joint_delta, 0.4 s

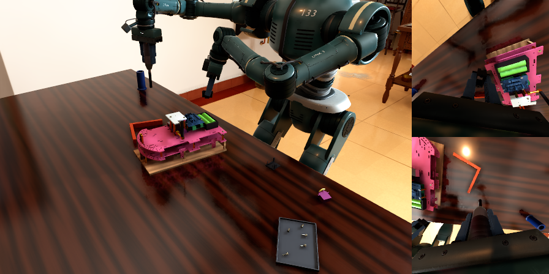R joints 85 70 -74 97 -90 101 6, 446 -403 253, 0 0 -100, 34 -94 0, 31. L joints 70 -11 -82 95 -121 94 -124, 326 -181 166, 18 -18 -97, 70 71 0, 18. Torso joints 391. Base. Camera 1024 696 634, -53 -68 -51, -79 62 0

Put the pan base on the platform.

R501500500500500501501469 L508505511491505506508482 B500500500
